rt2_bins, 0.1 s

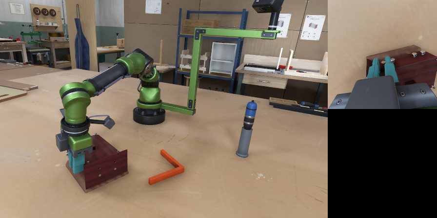R 559 78 73, -6 -17 -98, -38 -91 18, 15. Camera 928 512 450, -85 -39 -35, -44 90 5

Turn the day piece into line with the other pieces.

0 128 128 128 128 128 128 213
